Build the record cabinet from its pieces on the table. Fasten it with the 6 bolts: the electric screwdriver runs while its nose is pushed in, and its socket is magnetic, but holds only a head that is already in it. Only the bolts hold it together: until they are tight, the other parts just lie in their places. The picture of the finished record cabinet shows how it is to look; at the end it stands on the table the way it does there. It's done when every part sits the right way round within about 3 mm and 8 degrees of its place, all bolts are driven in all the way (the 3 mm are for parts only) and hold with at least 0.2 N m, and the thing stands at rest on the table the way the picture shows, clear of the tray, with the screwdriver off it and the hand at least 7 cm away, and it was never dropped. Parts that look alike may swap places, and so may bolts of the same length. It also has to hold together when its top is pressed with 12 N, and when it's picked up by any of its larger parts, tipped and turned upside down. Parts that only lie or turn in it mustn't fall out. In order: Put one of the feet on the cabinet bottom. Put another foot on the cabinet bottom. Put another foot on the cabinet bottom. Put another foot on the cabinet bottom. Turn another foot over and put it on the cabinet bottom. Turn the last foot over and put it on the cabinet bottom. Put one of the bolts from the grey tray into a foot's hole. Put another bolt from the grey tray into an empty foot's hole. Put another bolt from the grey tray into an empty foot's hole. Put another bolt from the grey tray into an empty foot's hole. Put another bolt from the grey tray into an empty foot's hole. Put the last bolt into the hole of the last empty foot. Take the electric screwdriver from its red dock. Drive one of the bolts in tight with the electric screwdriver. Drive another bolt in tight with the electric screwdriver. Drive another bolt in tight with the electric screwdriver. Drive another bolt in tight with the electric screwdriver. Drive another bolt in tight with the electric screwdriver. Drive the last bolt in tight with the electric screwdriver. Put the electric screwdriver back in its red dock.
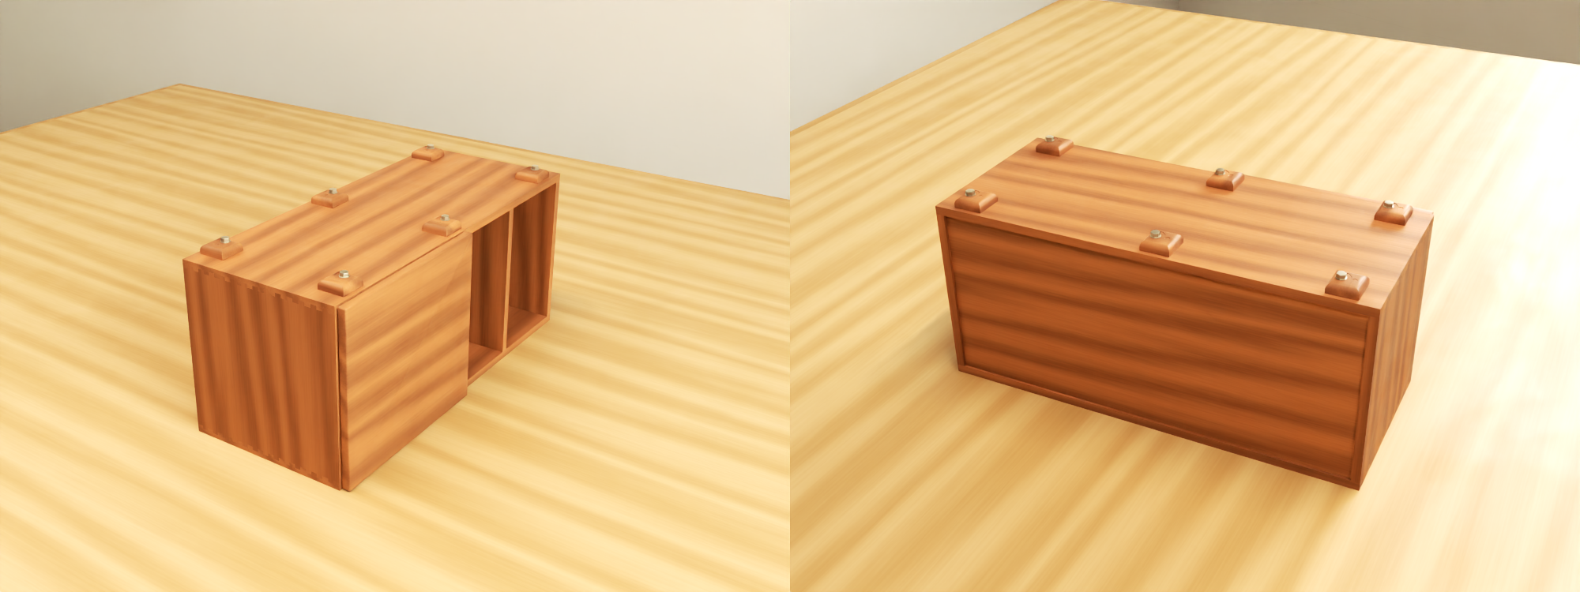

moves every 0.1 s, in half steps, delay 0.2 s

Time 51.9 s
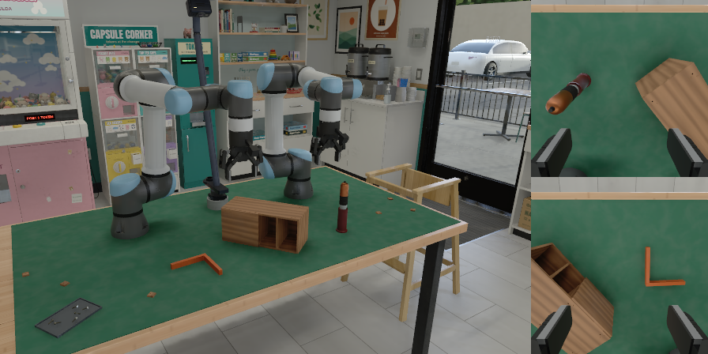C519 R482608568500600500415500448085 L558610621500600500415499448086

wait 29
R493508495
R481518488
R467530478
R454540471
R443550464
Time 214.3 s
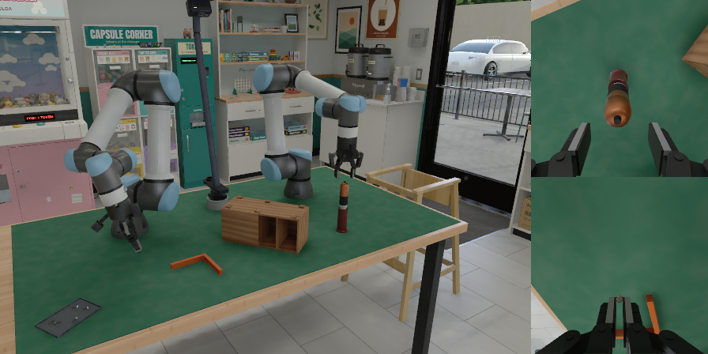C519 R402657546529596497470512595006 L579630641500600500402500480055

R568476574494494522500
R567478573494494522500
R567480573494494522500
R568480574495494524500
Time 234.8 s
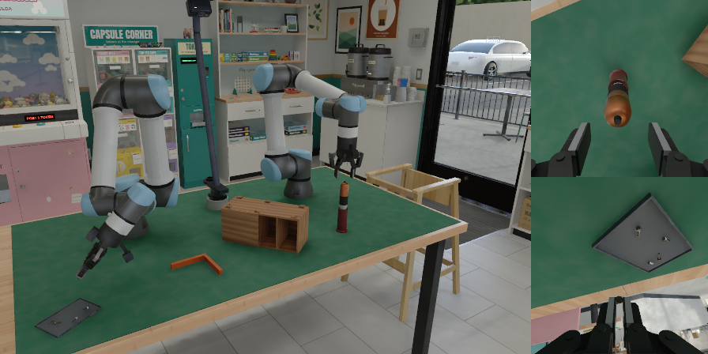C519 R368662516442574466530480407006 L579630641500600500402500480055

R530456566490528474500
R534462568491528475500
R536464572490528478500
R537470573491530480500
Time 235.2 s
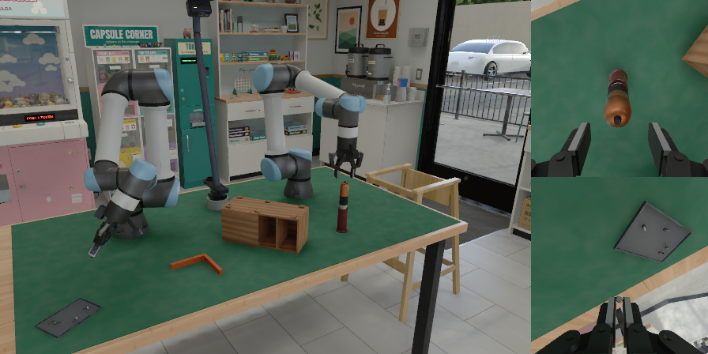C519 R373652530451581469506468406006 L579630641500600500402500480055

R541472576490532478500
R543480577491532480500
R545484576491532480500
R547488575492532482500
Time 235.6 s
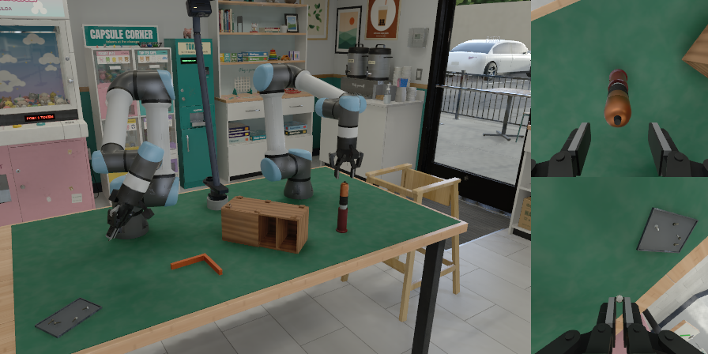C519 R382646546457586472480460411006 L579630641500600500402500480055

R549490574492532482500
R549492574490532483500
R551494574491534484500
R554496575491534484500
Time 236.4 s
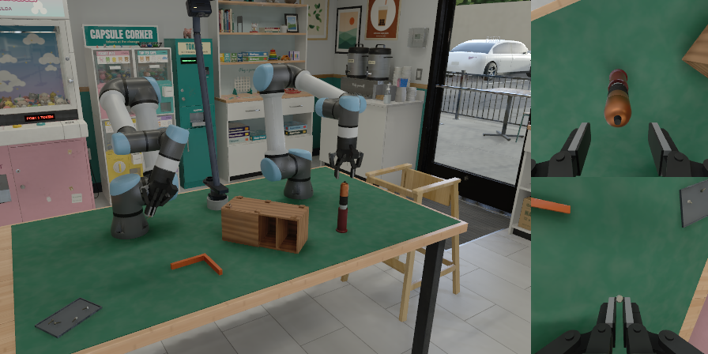C519 R404642579466591475432458440006 L579630641500600500402500480055

R560500569489534488500
R562500568489534488500
R564502567489534488500
R563502566490534490500
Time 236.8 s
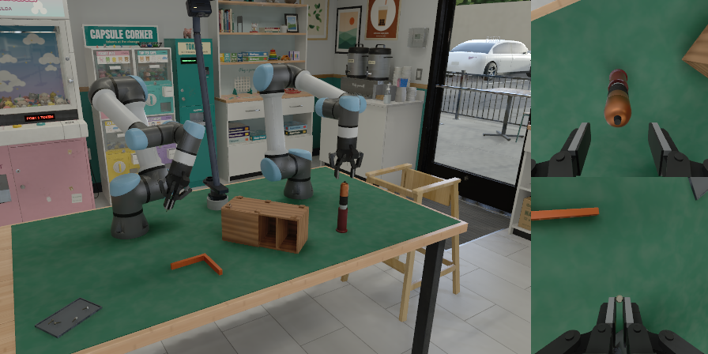C519 R416642594468591474416460463006 L579630641500600500402500480055

R565500566490534490500
R567498565487534489500
R569498564487534489500
R567496561488532491500
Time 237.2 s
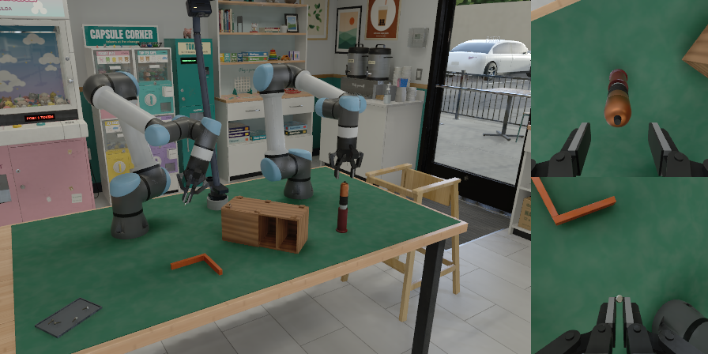C519 R430642609468591473407465490006 L579630641500600500402500480055

R569494560487532489500
R571494561485534490500
R574492557485534490500
R576490556485534490500
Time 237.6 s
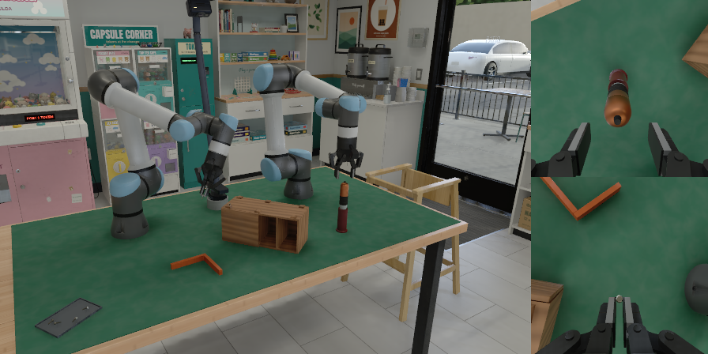C519 R444641622468590471405472516006 L579630641500600500402500480055

R574488553483532491500
R575488552483532491500
R577490551482532489500
R575496547482530489500
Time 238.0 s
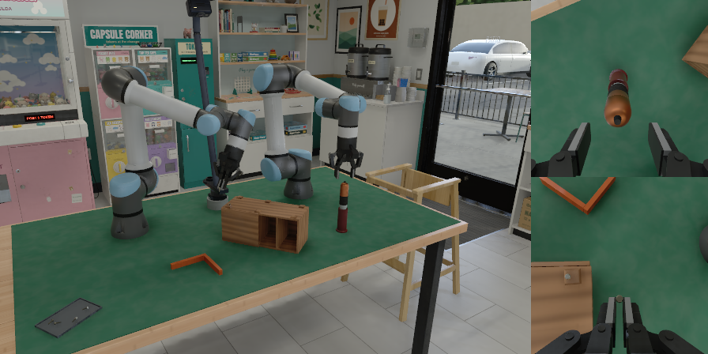C519 R460638634467588467411482542006 L579630641500600500402500480055

R567510540483528491500
R554524531486524492500
R536536519489520493500
R518538508492514493500
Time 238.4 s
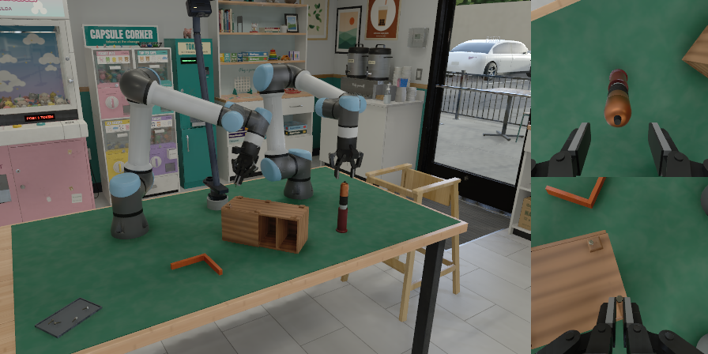C519 R474638643465586463422495563006 L579630641500600500402500480055

R505534502
R501524502
R500512500500500500500
hold
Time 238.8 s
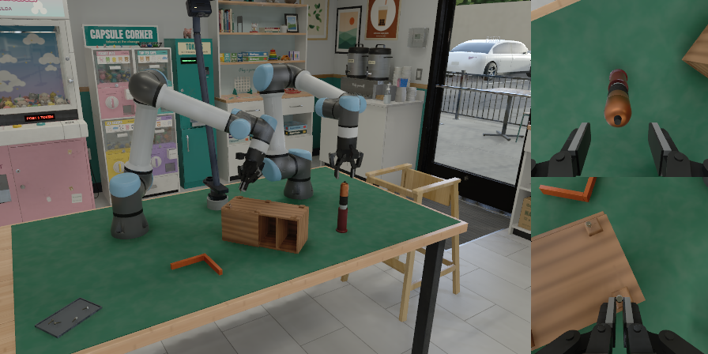C519 R478645645465585462428501569006 L579630641500600500402500480055

hold
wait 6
R500504500
R500506500503500501500
R500508500
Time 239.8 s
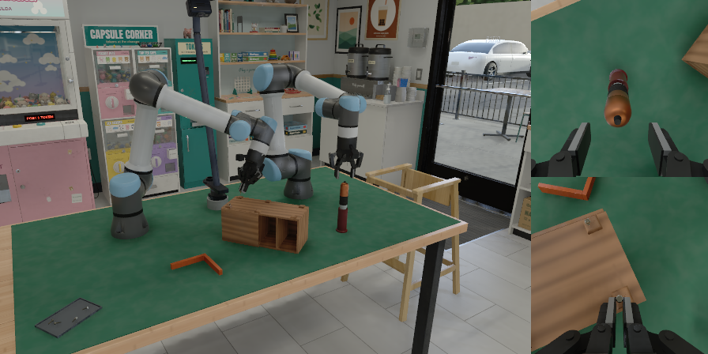C519 R478646645465585462428501569006 L579630641500600500402500480055

R500506500
R500506500
hold
R500502500
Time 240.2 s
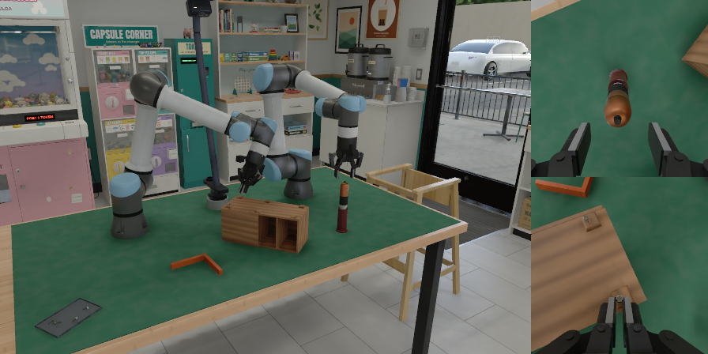C519 R478647645464586463428500569006 L579630641500600500402500480055

hold
R500502500
hold
R500502500
R500502500
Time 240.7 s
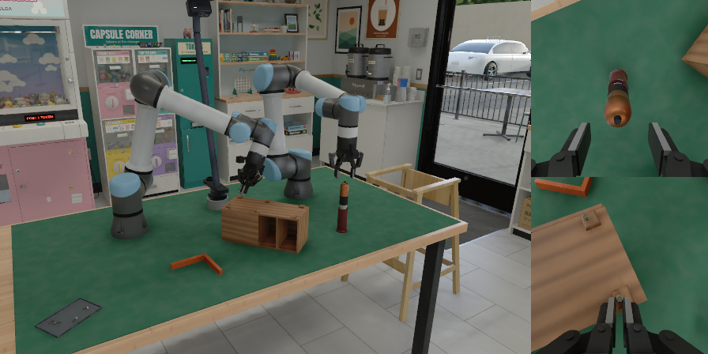C519 R478648645465586463428500569006 L579630641500600500402500480055

R500504500
hold
R502504499
R502504499
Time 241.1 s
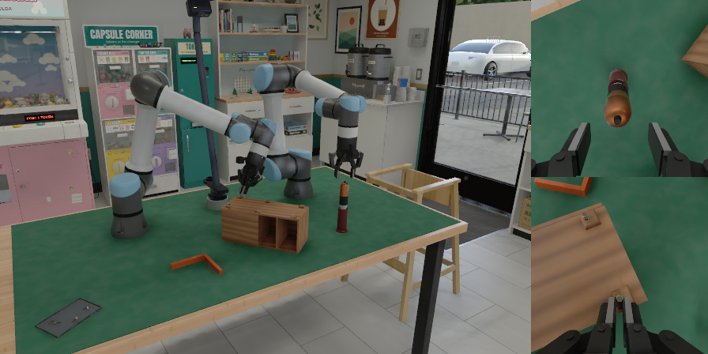C519 R478649645464586463428500569006 L579630641500600500402500480055

R500504500
R500504500
hold
hold
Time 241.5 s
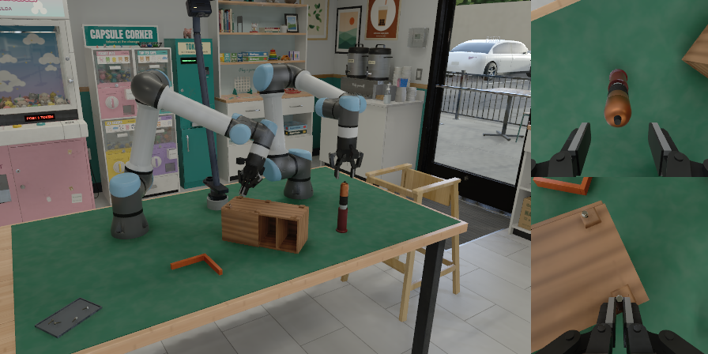C519 R478649645464586463428500569006 L579630641500600500402500480055

hold
hold
hold
hold
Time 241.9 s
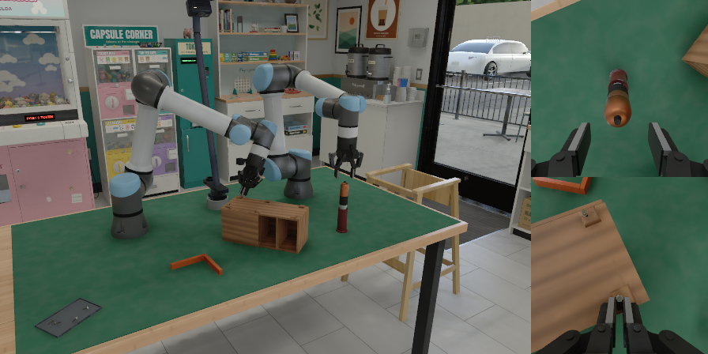C519 R478650645465586463428500569006 L579630641500600500402500480055

hold
hold
R500500500500500500508
hold
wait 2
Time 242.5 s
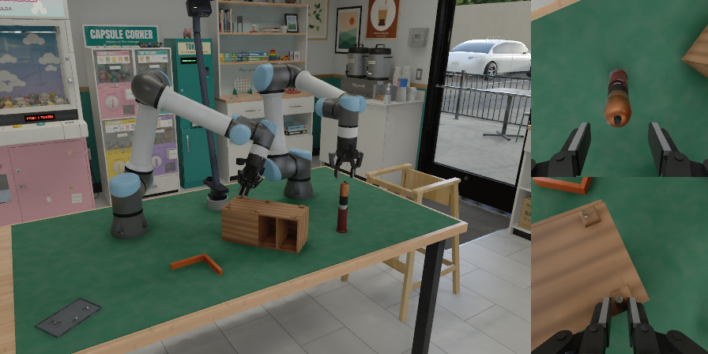C519 R478650645465586463428500569014 L579630641500600500402500480055

R500494500
R500482500
R499468498501498502500
R494454497505492504500
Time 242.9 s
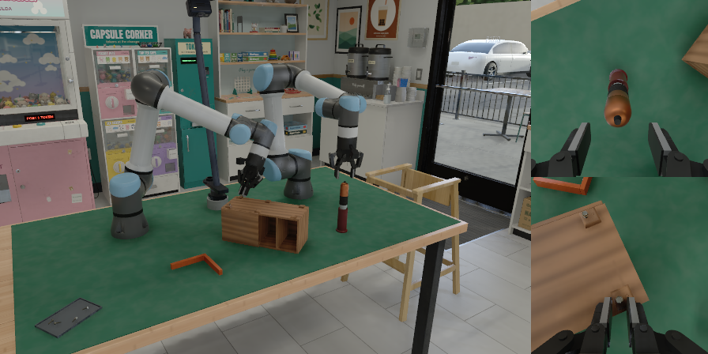C519 R478649645464586463428500569014 L579630641500600500402500480055

R482452489510484506500
R461460476516476507500
R444478463518472511500
R436496456518470511500
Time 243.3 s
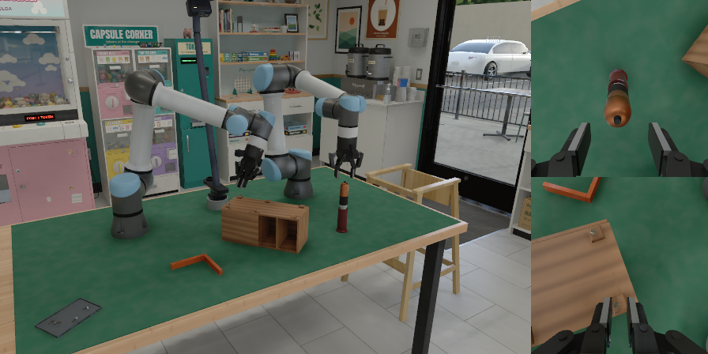C519 R475640643465587464422494562014 L579630641500600499402500480055

R434506452517470509500
R433510451517470509500
R435512450517470509500
R434512448517468509500
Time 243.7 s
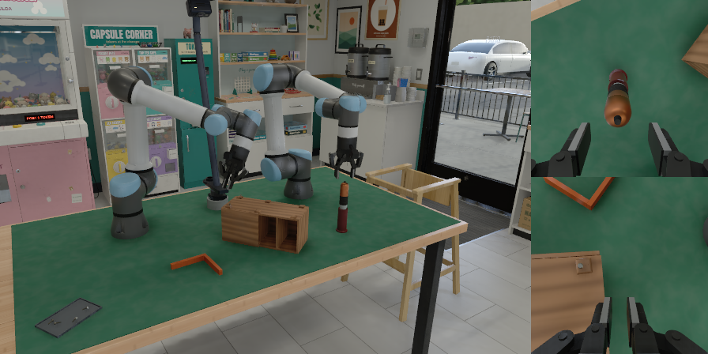C519 R461639633467589469411481542014 L579630641500600499402499480055

R434512445514468508500
R438508443514468508500
R439506441514468508522
R441506441512468509500
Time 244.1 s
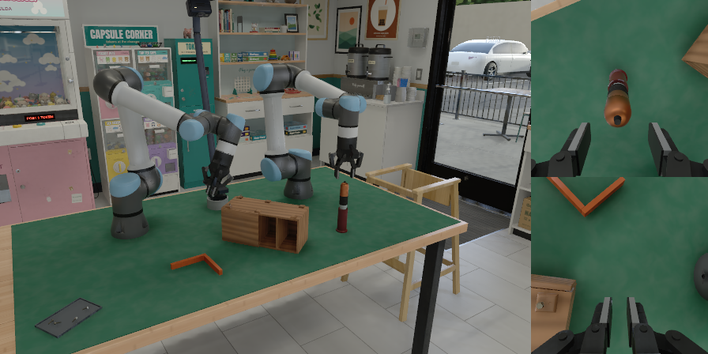C519 R447642622468590472406472517014 L579630641500600499402499480055

R440504440512466509500
R441502437512466509500
R442500434512468509500
R445500435510468510500
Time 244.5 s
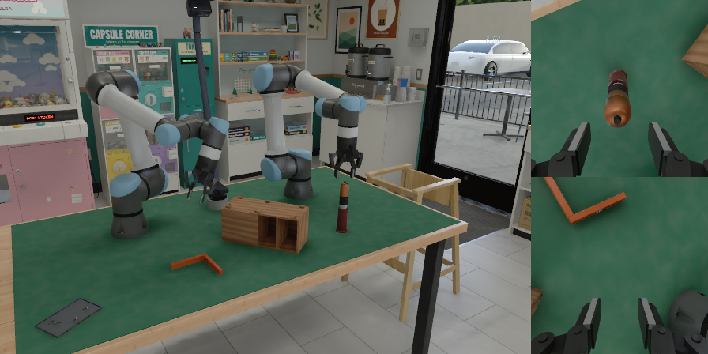C519 R434643609469592474407466489036 L579630641500600499402499480055

R445500435510466510500
R444500433511466512500
R446498434511468512500
R447498431510468513500
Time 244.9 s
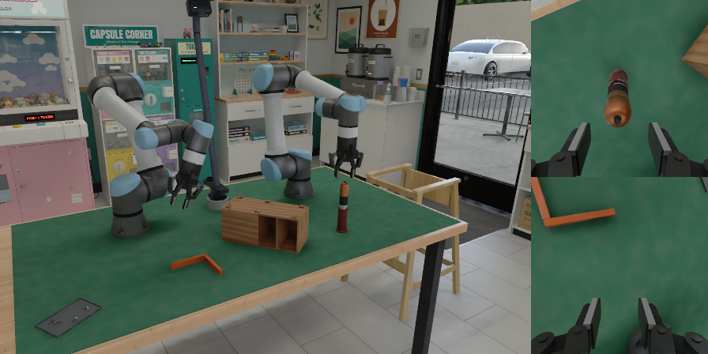C519 R421643595469592475415462464036 L579630641500600499402499480055

R449498430509468511500
R448500428510466513500
R451500429510466513500
R453500430508468514500
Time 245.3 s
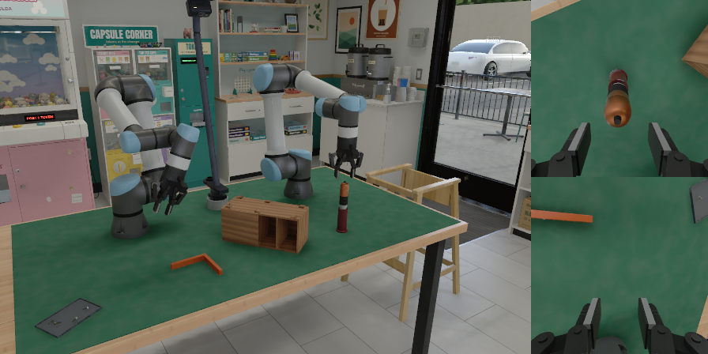C519 R410643580467591476430459441036 L579630641500600499402500480055

R455502429508468514500
R453504425509468516500
R456504426509468516500
R458508425507468517500
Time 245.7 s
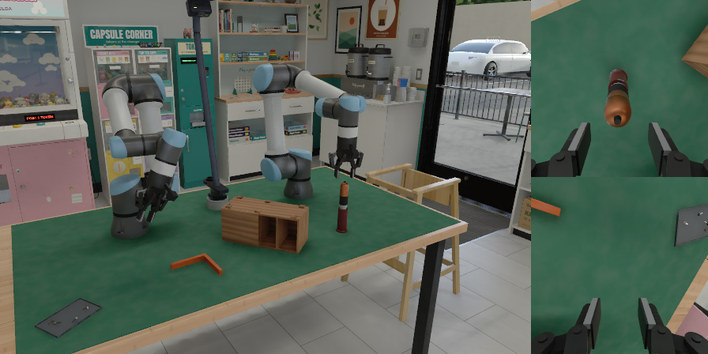C519 R400643565465590475451459423036 L579630641500600499402500480055

R460510426507470517500
R459514424508470518500
R462516425508470518500
R465520426509470520500
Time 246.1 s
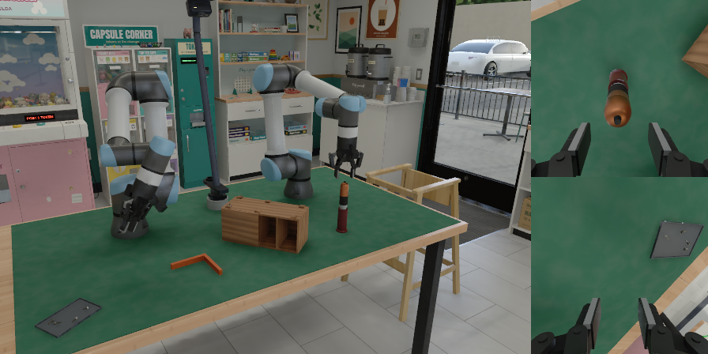C519 R390645549460588473475461411036 L579630641500600499402500480055

R467524426507470521500
R468530428507470521500
R472534431507472521500
R475540431508472523500
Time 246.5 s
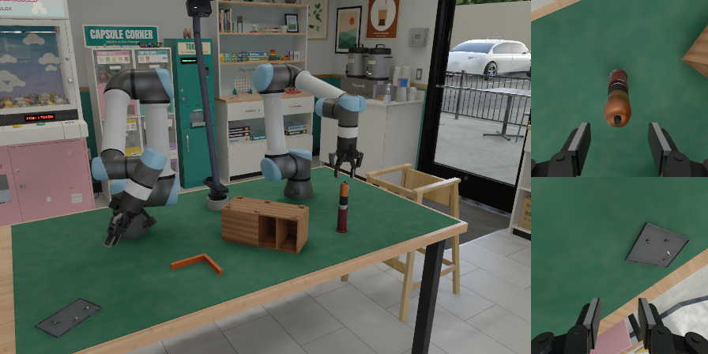C519 R382650534454584470501467406036 L579630641500600499402500480055

R478542437507474524500
R479546438508474526500
R481552442509474527500
R485556449510476526500
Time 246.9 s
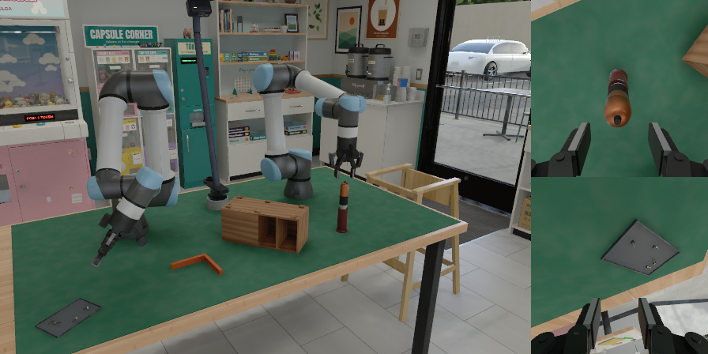C519 R377658520447578467525476406036 L579630641500600499402500480055

R489558456508478526500
R492556465507480524500
R494554478507484521500
R497544486505486518500
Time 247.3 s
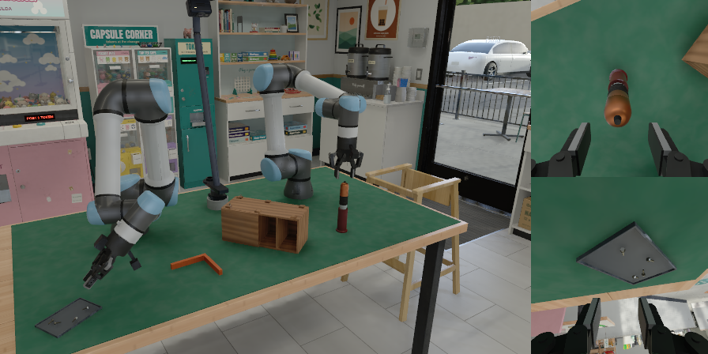C519 R373669509439570463543490410036 L579630641500600499402500480055

R500536491502490512500
R501530497499494507500
R500520500
R500510500
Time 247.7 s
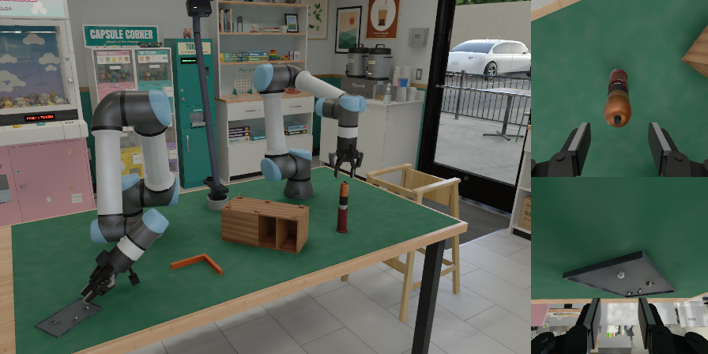C519 R373678507435565460552499414036 L579630641500600499402500480055

hold
hold
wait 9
R500502500501500502477
R499506498501496502500
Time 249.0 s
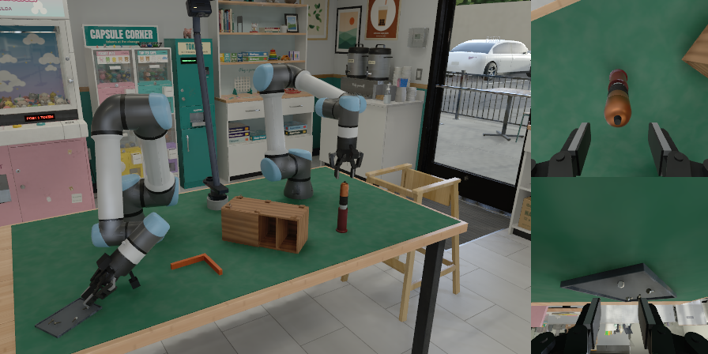C519 R373680507435564459552499415036 L579630641500600500402500480055

R499510498500494500500
R498510497500492500500
R499508498500494500500
R500506500
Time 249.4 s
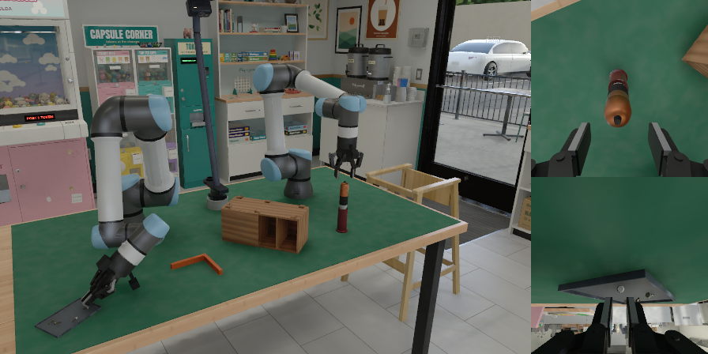C519 R373682506436564458555500416013 L579630641500600500402500480055

R500506500
hold
R500504500
R500504500
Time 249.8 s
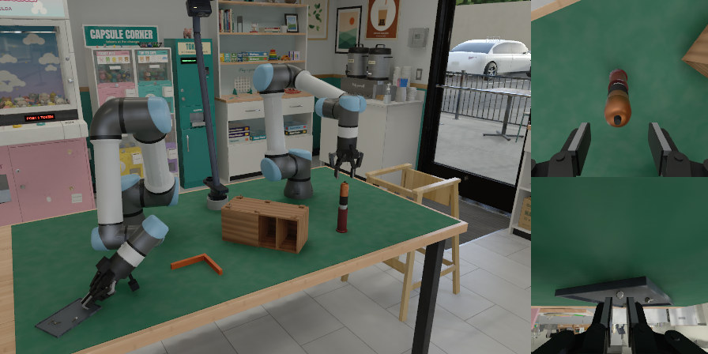C519 R372683506436564457556500417013 L579630641500600500402500480055

R500506500
R500504500
R500504500
R500506500
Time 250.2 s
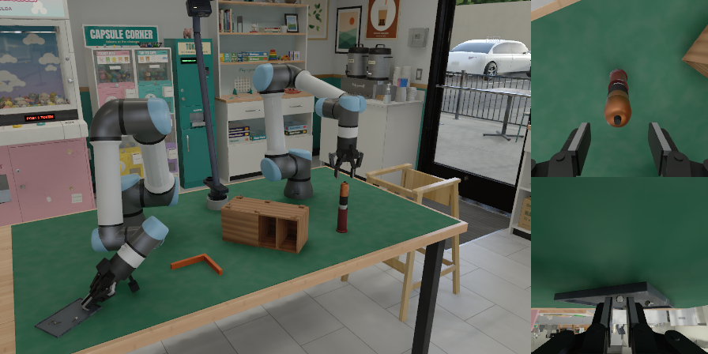C519 R372684506436564457556500417013 L579630641500600500402500480055

R500500500
hold
hold
hold
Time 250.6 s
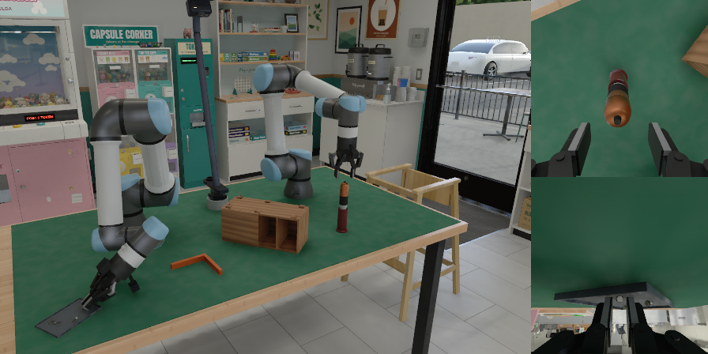C519 R372684506436564457556500417013 L579630641500600500402500480055

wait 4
R500500500500500500495
hold
hold
R500500500500500500503
hold
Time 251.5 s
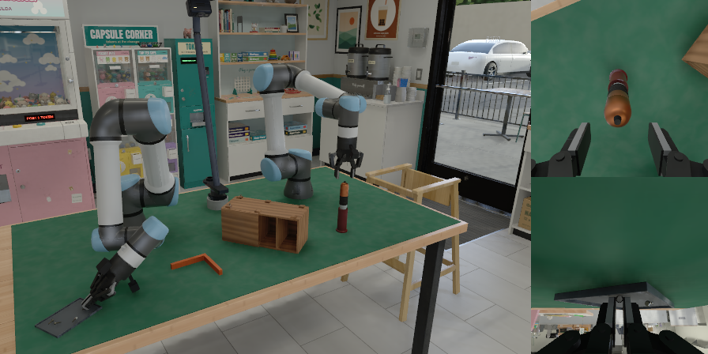C519 R372684506436564457556500417007 L579630641500600500402500480055

hold
hold
hold
R500500500500500500497
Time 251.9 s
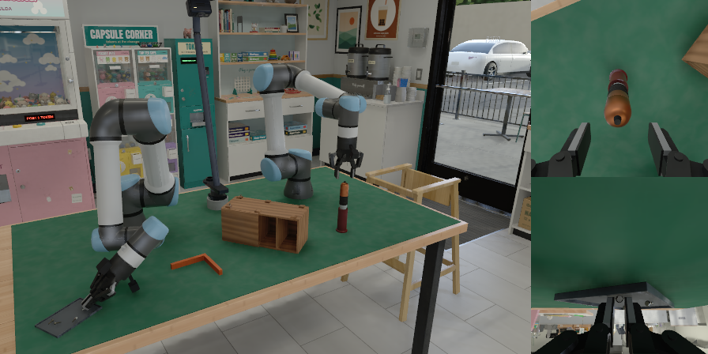C519 R372684506436564457556500417010 L579630641500600500402500480055

hold
hold
hold
R500500500500500500497
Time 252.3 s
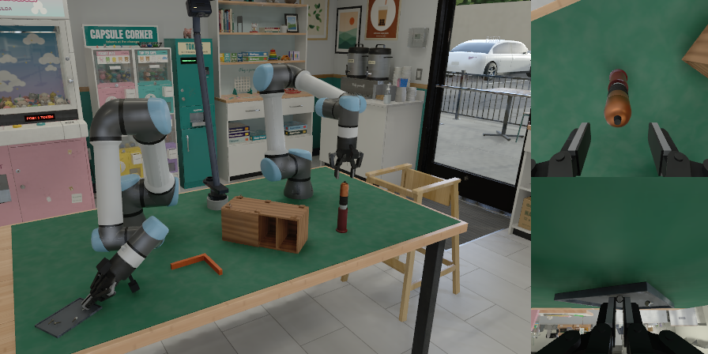C519 R372684506436564457556500417006 L579630641500600500402500480055

hold
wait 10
R500488500
R500474500
R512460509505498497500
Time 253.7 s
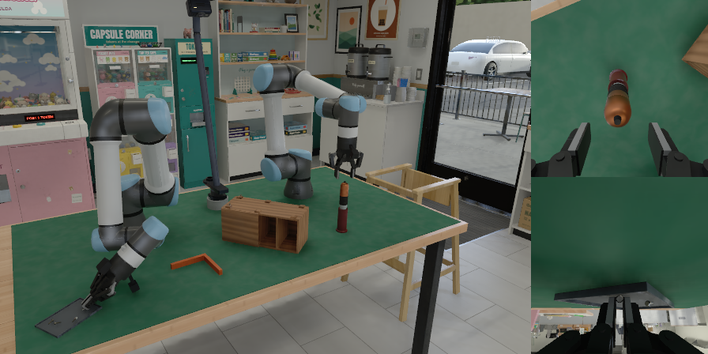C519 R372684506436564457556500417006 L579630641500600500402500480055

R527452524513496495500
R550448539518496492500
R567454554525494488500
R578458564529492486500
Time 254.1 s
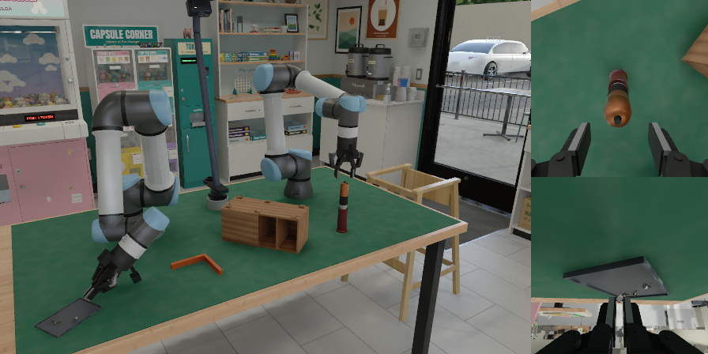C519 R375676509438567458558502418006 L579630641500600500402500480055

R577462567529492486500
R579466566529492486500
R581468566529492486500
R583470565528492484500
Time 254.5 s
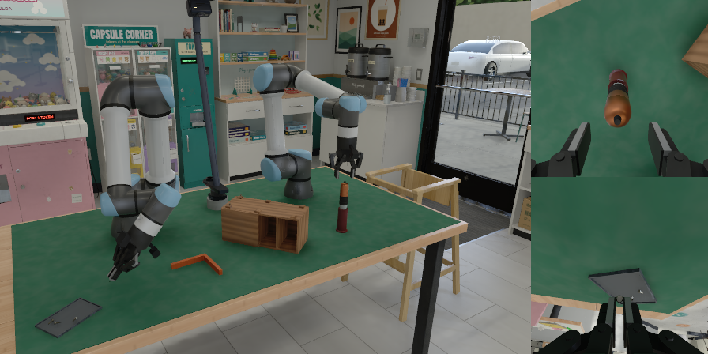C519 R391667521446578468563512423006 L579630641500600500402500480055

R583472565528492484500
R583474565528492484500
R586472566529490481500
R586474566529490481500
